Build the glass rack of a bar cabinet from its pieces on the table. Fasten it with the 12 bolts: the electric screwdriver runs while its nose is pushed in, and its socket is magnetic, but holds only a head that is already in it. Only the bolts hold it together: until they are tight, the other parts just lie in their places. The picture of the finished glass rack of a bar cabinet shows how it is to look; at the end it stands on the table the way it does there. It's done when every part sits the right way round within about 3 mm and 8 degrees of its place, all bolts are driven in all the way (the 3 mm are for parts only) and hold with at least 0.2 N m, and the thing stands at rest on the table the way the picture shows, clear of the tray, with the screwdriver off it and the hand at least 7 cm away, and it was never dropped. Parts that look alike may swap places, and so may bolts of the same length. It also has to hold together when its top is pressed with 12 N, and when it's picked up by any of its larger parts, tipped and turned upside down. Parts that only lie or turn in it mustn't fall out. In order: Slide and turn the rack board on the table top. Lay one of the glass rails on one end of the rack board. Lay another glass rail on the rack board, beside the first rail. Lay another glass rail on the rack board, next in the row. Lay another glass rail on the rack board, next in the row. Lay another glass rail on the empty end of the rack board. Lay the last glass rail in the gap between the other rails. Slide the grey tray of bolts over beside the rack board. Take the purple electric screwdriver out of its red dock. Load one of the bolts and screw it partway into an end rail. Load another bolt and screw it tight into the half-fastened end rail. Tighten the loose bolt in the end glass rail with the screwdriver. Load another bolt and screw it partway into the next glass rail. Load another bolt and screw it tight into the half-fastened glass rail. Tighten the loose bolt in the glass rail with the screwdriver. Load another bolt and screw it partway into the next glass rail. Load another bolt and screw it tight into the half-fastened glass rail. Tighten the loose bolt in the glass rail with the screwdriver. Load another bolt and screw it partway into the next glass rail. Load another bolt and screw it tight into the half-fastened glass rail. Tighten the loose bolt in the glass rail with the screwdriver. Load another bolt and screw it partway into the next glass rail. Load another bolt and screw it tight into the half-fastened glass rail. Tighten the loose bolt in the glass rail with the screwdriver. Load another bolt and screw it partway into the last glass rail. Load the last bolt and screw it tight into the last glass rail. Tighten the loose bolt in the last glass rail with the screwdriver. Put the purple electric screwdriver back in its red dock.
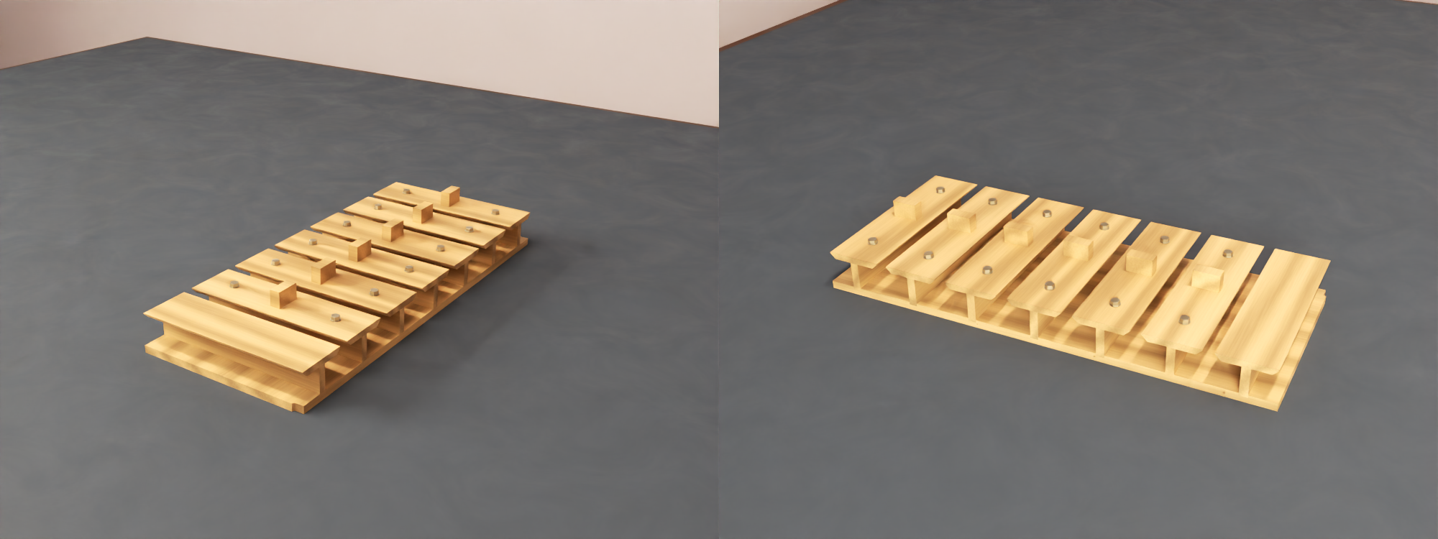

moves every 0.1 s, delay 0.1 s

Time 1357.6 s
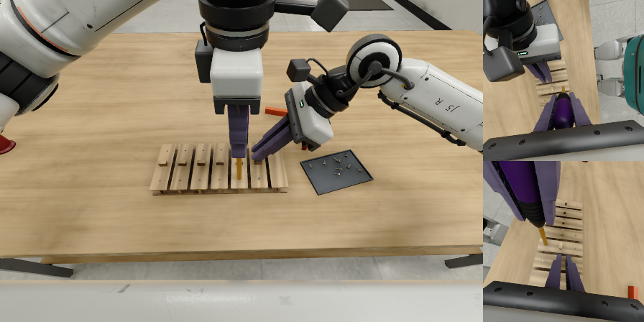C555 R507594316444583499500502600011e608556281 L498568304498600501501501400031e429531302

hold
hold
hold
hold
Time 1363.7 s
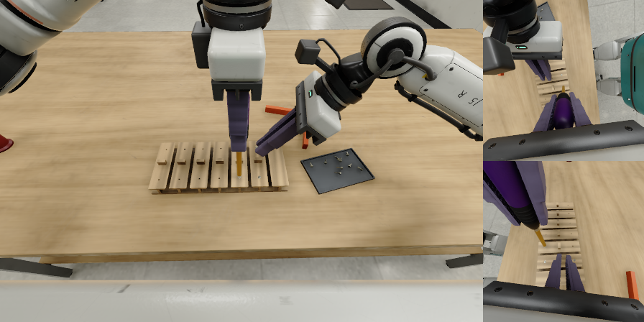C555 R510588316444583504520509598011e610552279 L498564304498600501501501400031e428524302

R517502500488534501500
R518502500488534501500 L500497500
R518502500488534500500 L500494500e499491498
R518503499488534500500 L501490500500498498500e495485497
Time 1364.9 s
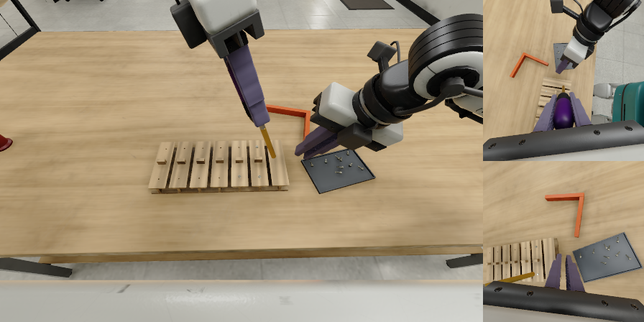C555 R532590315473592527589535471011e619548272 L506555310536593497535483408031e413522298

R518502496488534500500e499495503 L507497507497490489500
R519503496488535500500 L505498504498495494500
R519502496488535500500
R518503495488534501500
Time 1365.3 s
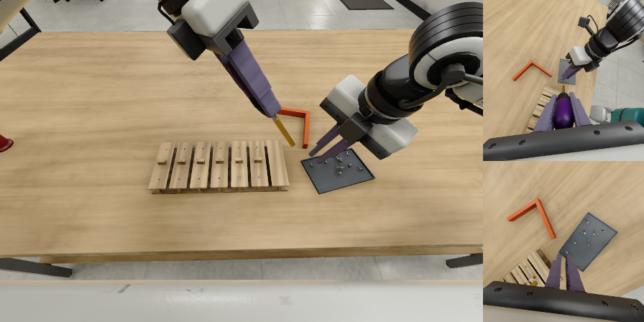C555 R541591314485597521561526425011e618547273 L510554314553585499545471416031e407528296

R518502495488534501500
R517502495488532500500
R515502496490528500500
R511501497493522500500
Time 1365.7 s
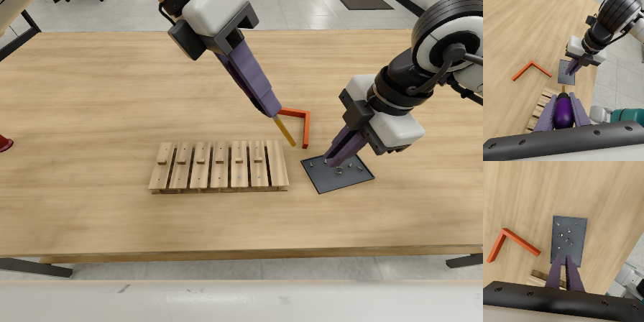C555 R549592312492599507510508401011e618547272 L510554314553585499545471416031e407528296

R508501498495515500500
R504500499497508500500
R501500500
hold
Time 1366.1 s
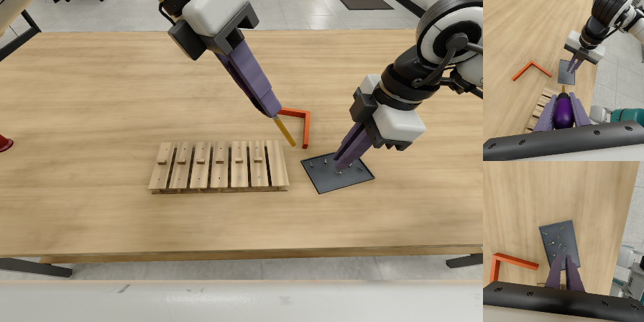C555 R553592312492600502490501400011e619547272 L510554314553585499545471416031e407528296

R500500500500500500500
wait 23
R500500500500500500503
R500503500500502500500
R500508501500503500500
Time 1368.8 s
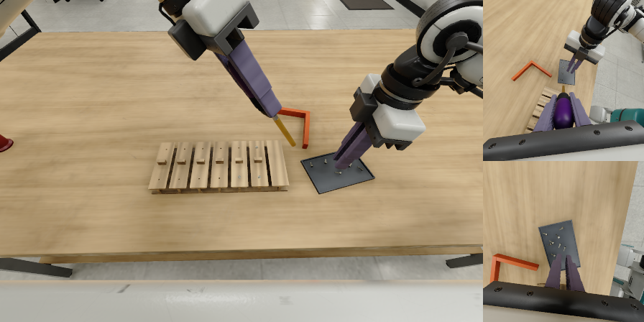C555 R553593312492600502489501401014e619547272 L510554314553585499545471416031e407528296

R501514501500505500495
R501518500500506500500
R501517500500505500500
R500514500500503500500
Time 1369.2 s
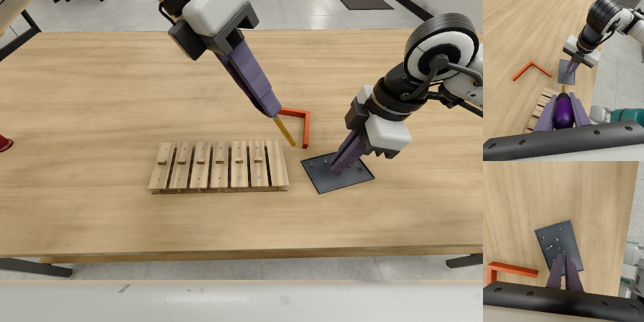C555 R553599312492600502483501402008e619549270 L510554314553585499545471416031e407528296

R500510500
R500506500
R500503500
R500501500500500500497
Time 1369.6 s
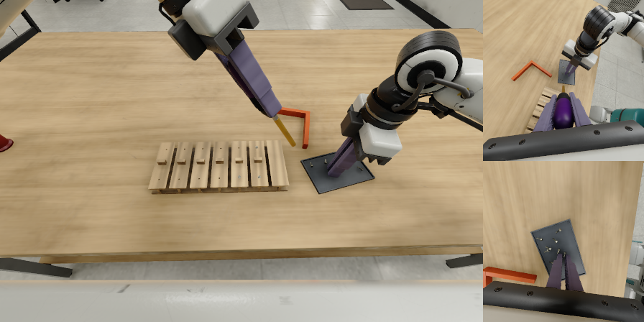C555 R553603312493600502481501402008e620550270 L510554314553585499545471416031e407528296

hold
hold
R500501500500500500497
R500501500500500500497
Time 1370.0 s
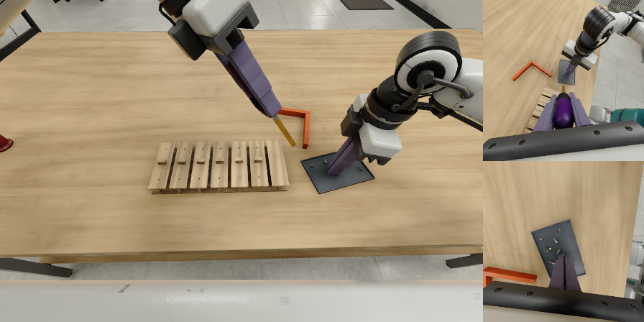C555 R553603312493600502481501402002e620550270 L510554314553585499545471416031e407528296

hold
hold
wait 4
Re497511500
hold
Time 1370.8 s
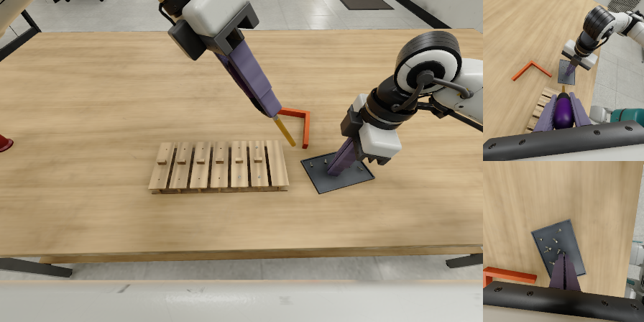C555 R553603312493600502481501402002e620550270 L510554314553585499545471416031e407528296

hold
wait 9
R500500500
R500497500
R500494500501498500500
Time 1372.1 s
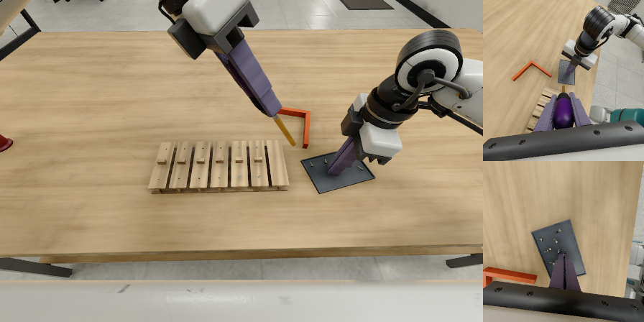C555 R553602312493600502481501402002e619553270 L510554314553585499545471416031e407528296

R501492500503493500500
R502491501506487499500
R503493503509480499500
R504496504511474499500
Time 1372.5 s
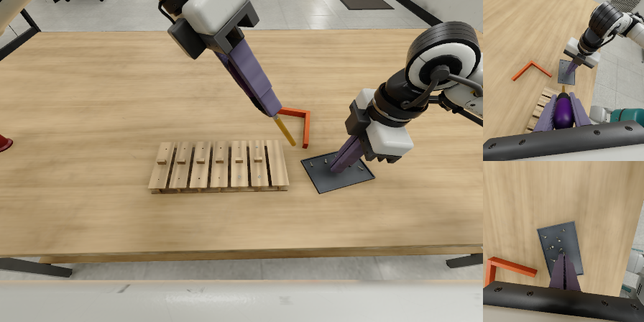C555 R553599313493599508495508400002e620551269 L510554314553585499545471416031e407528296

R504498504512470499500
R504499504513468499500
R504499504514468499500
R503499503514468499500
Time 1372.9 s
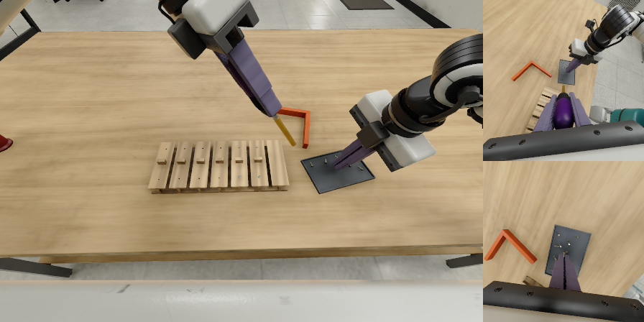C555 R555598314487597522540525412002e625549262 L510554314553585499545471416031e407528296

R503498502514467499500
R503498503514467499500
R502499503514467499500
R502499502514467499500
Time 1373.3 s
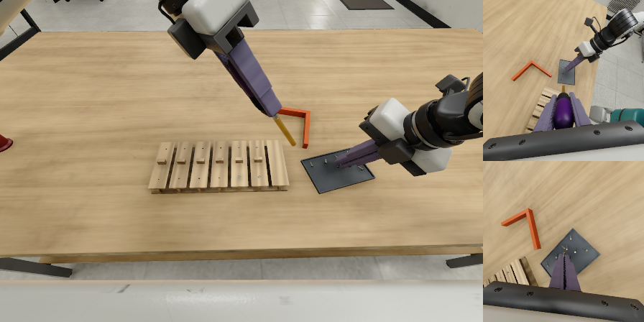C555 R556597315473590534579541454002e633544245 L510554314553585499545471416031e407528296

R502499501514467499500
R502498501514467499500
R502498500514467499500
R502498500514467499500
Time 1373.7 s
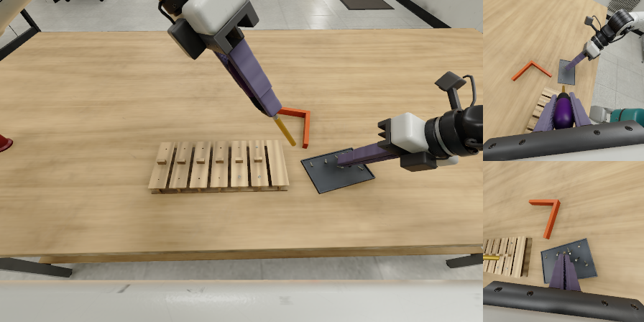C555 R557597315457583535590544506002e636538234 L510554314553585499545471416031e407528296

R502499500514467499500
R502499499514467499500 L503500500
R503499498514467498500 L509501500
R503499498514467498500 L518501501
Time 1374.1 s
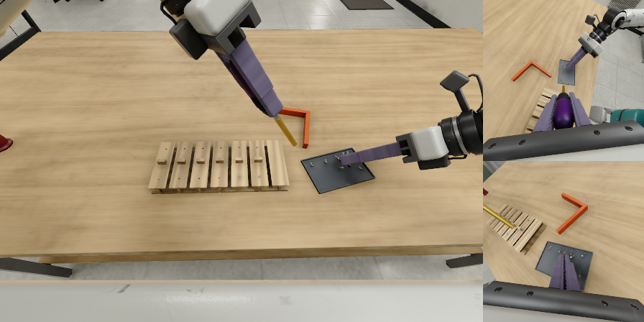C555 R558596314444578528578538551002e636536231 L511554314553585499545471416031e407528296

R503500498514467499500 L529503500
R503500497514467499500 L539505500
R503499497515467498500 L544506500501499500500
R504500498514468498500 L543506500
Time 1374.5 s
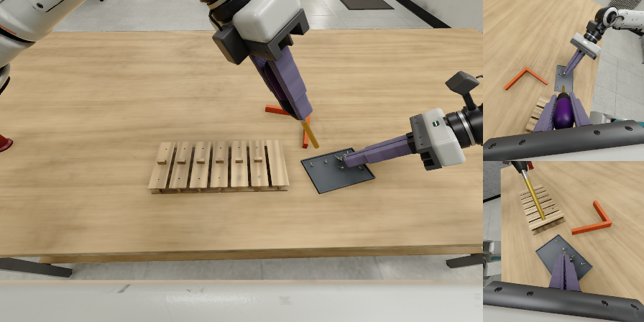C555 R560596313435574514543521588002e635539234 L525556314552585499545471416031e418527300

R504500498512472499500 L536508500
R503500498510477499500e497507514 L527509501500500499500
R502500498507484499500 L517508501
R502499499504490499500 L509505500
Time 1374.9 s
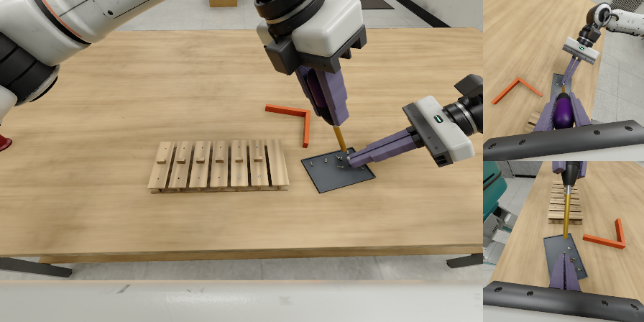C555 R562595312433574501506504600002e634542240 L540559314553585499545471416031e432527302

L503501500
R500501500
hold
R500500500500500500500
hold
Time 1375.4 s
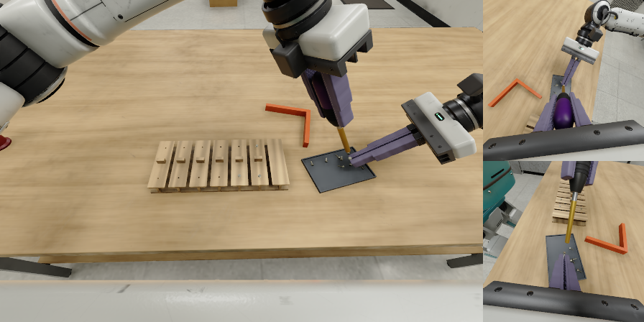C555 R563595312433574498500502600002e634543242 L541560314553585500546471416031e434528302

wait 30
L501501500
L503504499
L505507499
L506509499
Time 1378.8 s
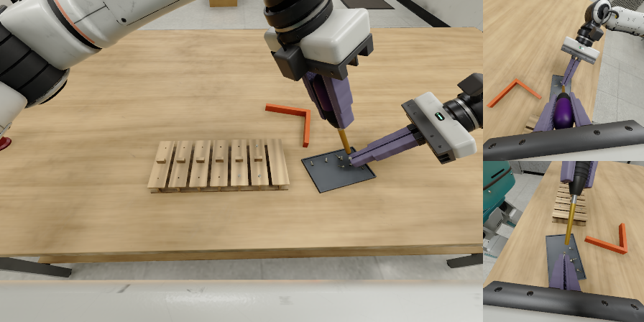C555 R563595312433574499500502600002e634543242 L542561314553585500546471416031e434528303

L506510499
L505508499
L504505500
L502502500501501500500
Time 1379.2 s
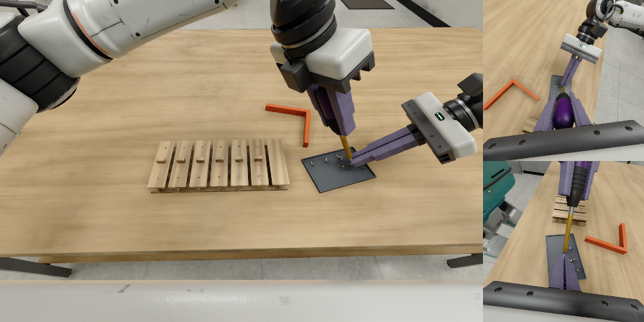C555 R563595312433574499500502600002e634543242 L544565313553585500546471416031e436530303

L501501500505508500500
L500500500510516500500
L500499500513520500500
L500499499514520500500
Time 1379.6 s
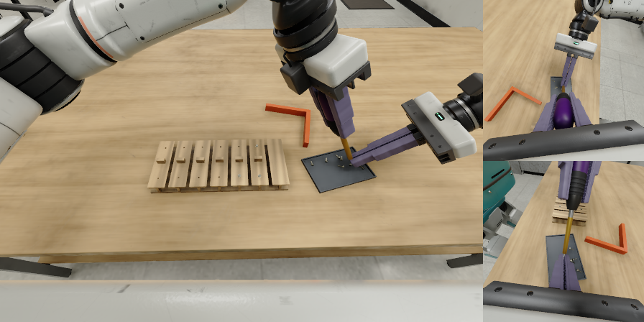C555 R563595312433574499500502600002e634543242 L545566313553585500531480407031e437531303

L500499499514520500500
L499499500514521500500
L499499500514521500500
L500499500513520500500
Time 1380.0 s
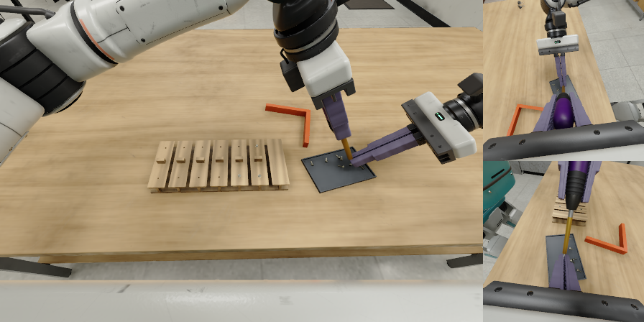C555 R563595312433574499500502600002e634543242 L545566313553585502497504400031e437532303

L500499500513520500500
L500499500514521500500
L499499500514521499500
L499499500513519499500
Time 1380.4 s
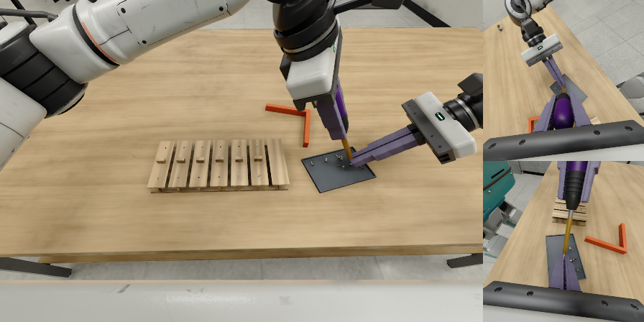C555 R563595312433574499500502600002e634543242 L545566313554584502470522407031e437532303

L500499500509512500500
L501499500503504500500
L501499500495493500500
L500499500489484500500
